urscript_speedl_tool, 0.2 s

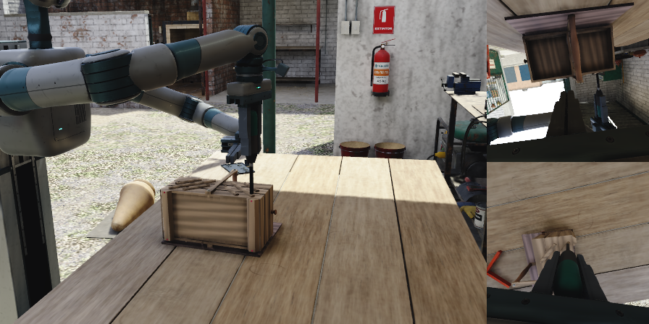R 13 292 1186, 0 100 0, -55 0 -83, 32. L -46 394 1477, -23 7 -97, 97 0 -23, 2. Base. Camera 1329, 0 26 96, 100 2 0

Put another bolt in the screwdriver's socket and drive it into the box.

speedl(in_tool([0.000, 0.000, 0.000, 0.00, 0.00, 0.00]), a=5) # right
rq_move(210) # right
speedl(in_tool([0.000, 0.000, 0.000, 0.00, 0.00, 0.00]), a=5) # left
rq_move(255) # left
set_base([0.000, 0.000, 0.00])
